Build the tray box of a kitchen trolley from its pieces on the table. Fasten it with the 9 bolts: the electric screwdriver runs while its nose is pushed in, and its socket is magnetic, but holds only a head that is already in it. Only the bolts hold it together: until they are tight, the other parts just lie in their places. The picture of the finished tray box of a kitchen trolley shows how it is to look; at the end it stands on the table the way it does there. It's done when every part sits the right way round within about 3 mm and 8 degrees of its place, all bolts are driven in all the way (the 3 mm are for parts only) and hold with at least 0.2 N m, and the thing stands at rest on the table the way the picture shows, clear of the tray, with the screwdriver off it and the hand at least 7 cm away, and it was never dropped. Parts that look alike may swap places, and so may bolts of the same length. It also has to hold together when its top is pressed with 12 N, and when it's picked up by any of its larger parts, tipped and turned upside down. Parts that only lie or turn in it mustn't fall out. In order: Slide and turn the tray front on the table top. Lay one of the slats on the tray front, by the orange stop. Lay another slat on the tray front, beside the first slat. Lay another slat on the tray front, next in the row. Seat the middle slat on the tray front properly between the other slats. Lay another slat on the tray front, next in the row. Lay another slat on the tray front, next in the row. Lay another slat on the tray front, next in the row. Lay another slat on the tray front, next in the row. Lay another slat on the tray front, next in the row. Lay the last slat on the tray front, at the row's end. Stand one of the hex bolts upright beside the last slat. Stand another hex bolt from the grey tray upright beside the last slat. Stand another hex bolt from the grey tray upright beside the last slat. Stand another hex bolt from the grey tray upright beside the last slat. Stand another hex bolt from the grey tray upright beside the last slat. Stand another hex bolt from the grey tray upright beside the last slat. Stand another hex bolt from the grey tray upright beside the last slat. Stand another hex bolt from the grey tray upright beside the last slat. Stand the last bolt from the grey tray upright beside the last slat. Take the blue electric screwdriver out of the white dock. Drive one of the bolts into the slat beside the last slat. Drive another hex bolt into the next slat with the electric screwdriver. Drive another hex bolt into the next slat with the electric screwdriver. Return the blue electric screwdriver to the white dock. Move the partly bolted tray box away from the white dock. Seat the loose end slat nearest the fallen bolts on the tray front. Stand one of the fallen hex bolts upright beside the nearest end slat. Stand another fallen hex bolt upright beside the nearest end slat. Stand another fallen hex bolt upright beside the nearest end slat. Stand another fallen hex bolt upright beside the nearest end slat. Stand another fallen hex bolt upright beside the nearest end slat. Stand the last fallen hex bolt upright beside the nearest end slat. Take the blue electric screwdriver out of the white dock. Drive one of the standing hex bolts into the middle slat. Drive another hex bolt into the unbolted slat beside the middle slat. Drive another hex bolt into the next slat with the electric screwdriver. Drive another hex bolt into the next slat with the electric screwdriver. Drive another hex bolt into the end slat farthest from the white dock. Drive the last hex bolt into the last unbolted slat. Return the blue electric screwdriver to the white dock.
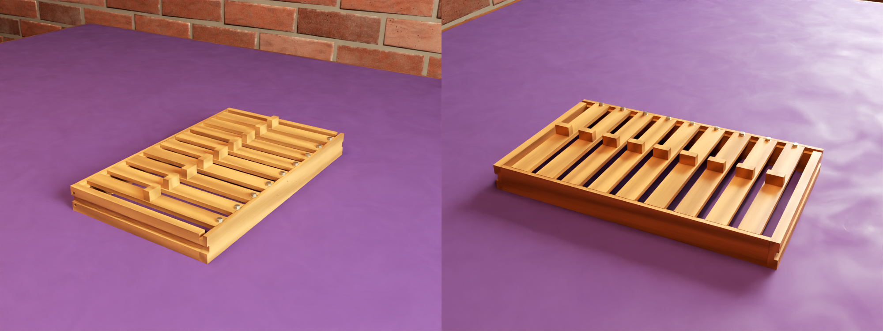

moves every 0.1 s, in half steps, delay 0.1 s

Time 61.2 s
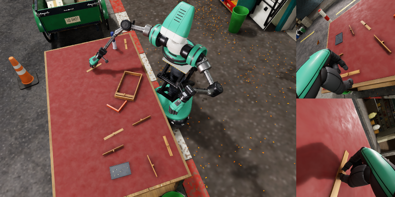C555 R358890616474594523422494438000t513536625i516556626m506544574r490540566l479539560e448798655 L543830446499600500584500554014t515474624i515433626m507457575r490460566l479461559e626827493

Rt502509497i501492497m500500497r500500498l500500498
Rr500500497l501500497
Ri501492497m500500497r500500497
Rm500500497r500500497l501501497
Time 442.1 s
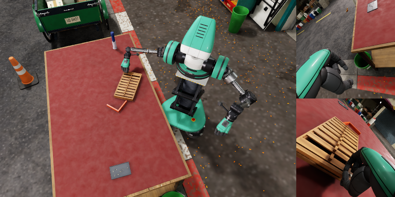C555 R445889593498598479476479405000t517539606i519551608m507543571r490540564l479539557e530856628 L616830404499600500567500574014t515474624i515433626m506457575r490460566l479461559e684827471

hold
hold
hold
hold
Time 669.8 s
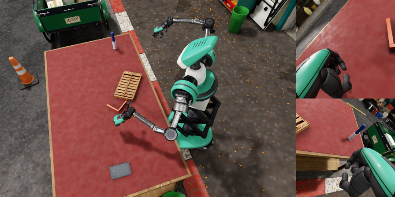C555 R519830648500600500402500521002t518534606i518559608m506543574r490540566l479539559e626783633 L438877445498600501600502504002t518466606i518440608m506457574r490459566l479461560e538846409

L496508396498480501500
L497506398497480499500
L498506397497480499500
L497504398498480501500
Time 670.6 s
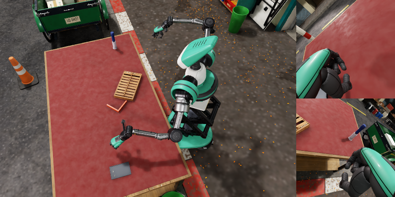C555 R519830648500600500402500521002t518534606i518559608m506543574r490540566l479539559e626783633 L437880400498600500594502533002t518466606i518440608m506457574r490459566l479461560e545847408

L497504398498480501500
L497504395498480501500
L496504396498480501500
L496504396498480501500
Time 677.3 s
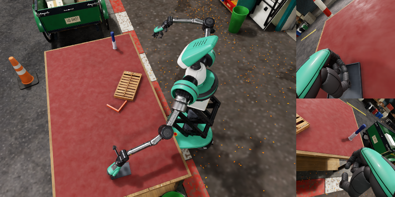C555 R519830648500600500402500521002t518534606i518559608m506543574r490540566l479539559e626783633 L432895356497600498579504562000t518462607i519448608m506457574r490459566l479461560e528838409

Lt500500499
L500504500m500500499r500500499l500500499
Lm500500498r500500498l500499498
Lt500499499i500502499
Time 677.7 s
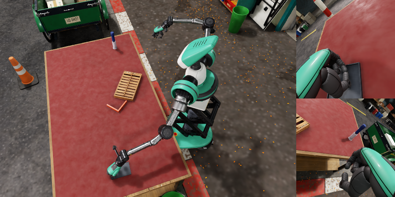C555 R519830648500600500402500521002t518534606i518559608m506543574r490540566l479539559e626783633 L432895356497600498579504562000t518461606i519448608m506457573r490459565l479461559e528838409

Lt500499500m500500498
hold
hold
Lr499500499l500500499
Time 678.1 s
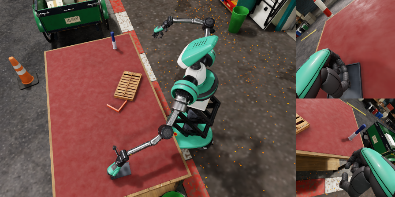C555 R519830648500600500402500521002t518534606i518559608m506543574r490540566l479539559e626783633 L432895356496600498579504562000t518462606i519448608m506457571r491459564l478460558e528838409

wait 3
Ll501500500
hold
Le492514514
L500502500
L500500500
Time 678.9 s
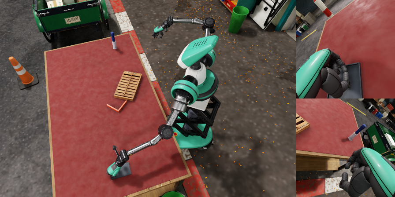C555 R519830648500600500402500521002t518534606i518559608m506543574r490540566l479539559e626782633 L432895356496600498579504562000t518461606i519448608m506457571r490459563l479460557e527840411

L500498500
L500494500
L500488500
L500484500
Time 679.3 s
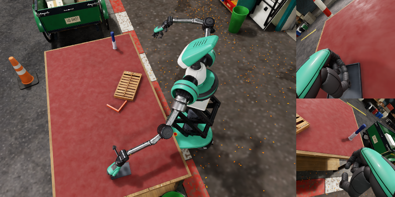C555 R519830648500600500402500521002t518534606i518559608m506543574r490540566l479539559e626782633 L432895356497600498579503562000t518462606i519448608m506457571r490459563l479460557e527840411

L500478500
L500468500
L502452499
L502440499
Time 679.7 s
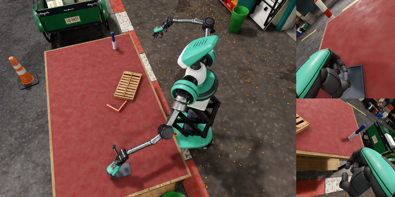C555 R519830648500600500402500521002t518534606i518559608m506543574r490540566l479539559e626782633 L431890356497600498579504562000t518462606i519448608m506457571r490459563l479460557e528839410

L502432499
L500432500
L500448500
L500466500
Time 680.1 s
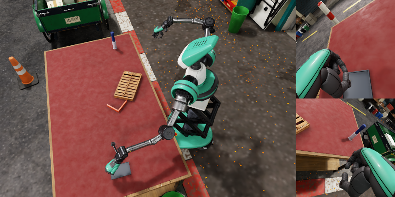C555 R519829648500600500402500521002t518534606i518559608m506543574r490540566l479539559e626782633 L432877355497600498579504562000t518462606i519448608m506457571r490459563l479460557e529836408

L500484500
hold
hold
hold
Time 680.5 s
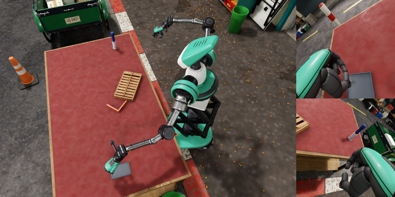C555 R519830648500600500402500521002t518534606i518559608m506543574r490540566l479539559e626782633 L432872355497600498579504562000t518462606i519448608m506457571r490459563l479460557e529834407

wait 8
L503500510500502500500
L504500523502506499500
L508502542502514499500
L511500563500520500500
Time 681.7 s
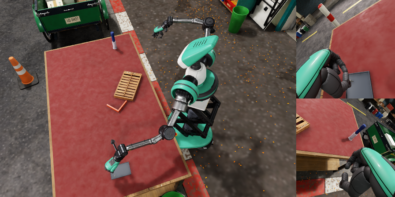C555 R519830648500600500402500521002t518534606i518559608m506543574r490540566l479539559e626782633 L432872358497600499580503560000t518462606i519448608m506457571r490459563l479460557e530836407

L514502584500526500500
L518502598502530499500
L519502605503532498500
L517504606502532496500e530524504
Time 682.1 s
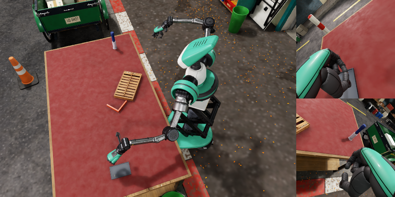C555 R519830648500600500402500521002t518534606i518559608m506543574r490540566l479539559e626782633 L435872375497600499589503545000t518462606i519448608m506457571r490459563l479460557e538844408

L514504605502532496500
L516504604502534499500
L518504603502534499500
L519504605503532498500
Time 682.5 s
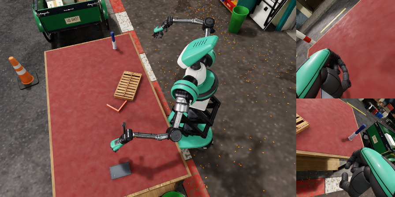C555 R519830648500600500402500521002t518534606i518559608m506543574r490540566l479539559e626782633 L438873397498600500597502522000t518461606i519449608m506457571r490459563l479460557e544849410

L516502604502532496500
L517504606502534496500
L515504607502534499500e503502501
L515504607502532499500
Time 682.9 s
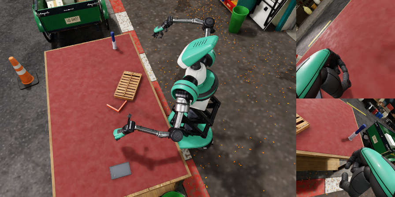C555 R519830648500600500402500521002t518534606i518559608m506543574r490540566l479539559e626782633 L442874420500600501600500498000t518461606i519449608m506457571r490459563l479460557e546852411

L517502606501532497500
L517500606501532497500
L516500604502534499500
L518502603502534499500
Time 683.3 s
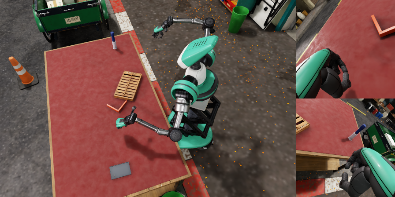C555 R519830648500600500402500521002t518534606i518559608m506543574r490540566l479539559e626782633 L446874443501600501597499474000t518461606i519449608m506457571r490459563l479460557e545852411

L518502603502532499500
L516502604502532499500
L516500604501532497500
L516500604501532497500
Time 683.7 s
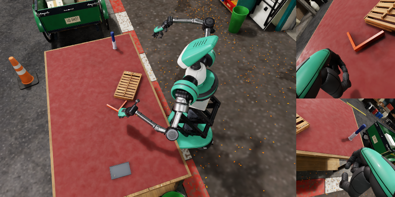C555 R519830648500600500402500521002t518534606i518559608m506543574r490540566l479539559e626782633 L449875465502600501587499451000t518461606i519449608m506457571r490459563l479460557e539850412

L516500604502532499500
L514500605502532499500
L514500605502532499500
L514502605502532499500
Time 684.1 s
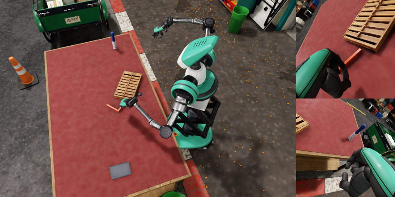C555 R519830648500600500402500521002t518534606i518559608m506543574r490540566l479539559e626782633 L453875488504600499573497432000t518461606i519449608m506457571r490459563l479460557e528848416

L517502606502532499500
L519502605502532499500
L516502604502532499500
L514502605500532500500
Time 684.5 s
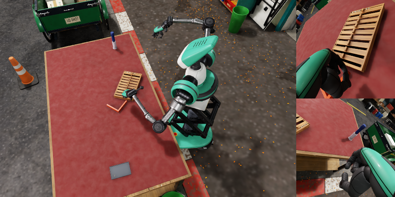C555 R519830648500600500402500521002t518534606i518559608m506543574r490540566l479539559e626782633 L457876510505600498555496416000t518461606i519449608m506457571r490459563l479460557e518851429

L517502606500532500500
L519502605500532500500
L517500606500532500500
L517500606500530500500
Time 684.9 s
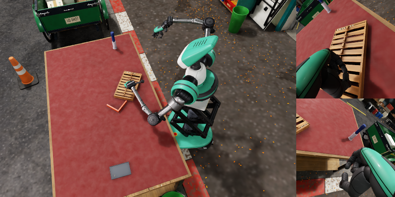C555 R519830648500600500402500521002t518534606i518559608m506543574r490540566l479539559e626782633 L460877533505600496533495406000t518461606i519449608m506457571r490459563l479460557e509854446

L516500604502530499500
L517502601502532499500
L518502603500532500500
L518502603501532502500
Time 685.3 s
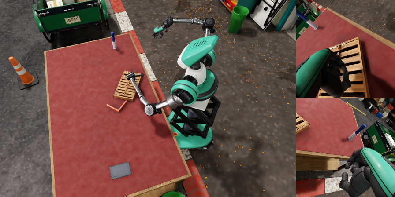C555 R519830648500600500402500521002t518534606i518559608m506543574r490540566l479539559e626782633 L464877556505600495509494401000t518461606i519449608m506457571r490459563l479460557e504852467

L517502601501532502500
L516504599500530500500
L514510584500526500500
L510516566501522502500
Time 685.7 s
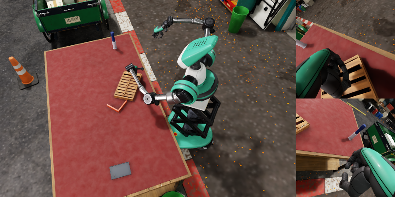C555 R519830648500600500402500521002t518534606i518559608m506543574r490540566l479539559e626782633 L467878578503600493485493401000t518461606i519449608m506457571r490459563l479460557e502844489

L507520540501512502500
L503522521
L500520507
L498514501
